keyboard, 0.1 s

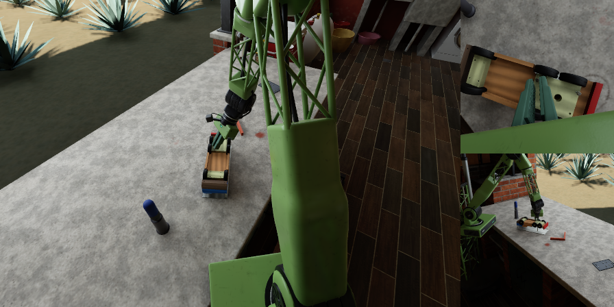R -67 637 605, -44 87 -22, -45 0 89, 10. Base. Head -8 48. Camera 739, 0 74 67, 100 0 0

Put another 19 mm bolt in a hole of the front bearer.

> d1 r8 w2
